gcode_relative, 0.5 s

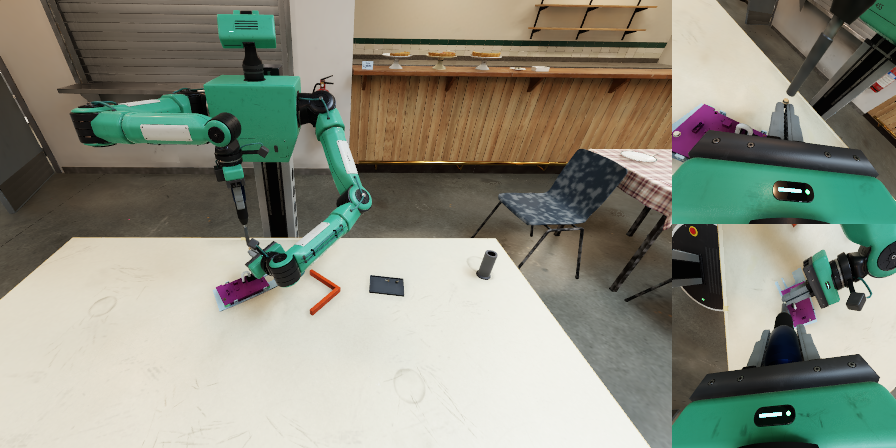R 528 29 1061, -1 3 -100, 93 38 0, 37. L 534 44 875, -72 -63 -30, -69 67 26, 3. Base. Camera 1297 309 1510, -83 0 -56, -1 100 1

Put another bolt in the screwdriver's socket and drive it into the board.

T1 G91 G1 X0.0 Y0.0 Z0.0 A0.0 B0.0 C0.0 S0.2
T2 G91 G1 X-1.5 Y-2.7 Z4.9 A0.0 B0.0 C0.0 S0.0
